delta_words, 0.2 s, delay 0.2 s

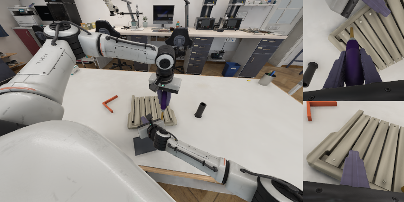R -53 505 395, -36 49 79, 91 0 42, 0. L 69 368 400, 9 97 22, -92 0 39, 30. Base. Head 38 42. Camera 1308, 0 67 74, 100 0 0

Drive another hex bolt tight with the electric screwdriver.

R right 4 down 16 near 1 tipnear 2 tipright 1 open 1 L left 1 down 7 away 1 tipaway 0 close 10 B500500500 E501500
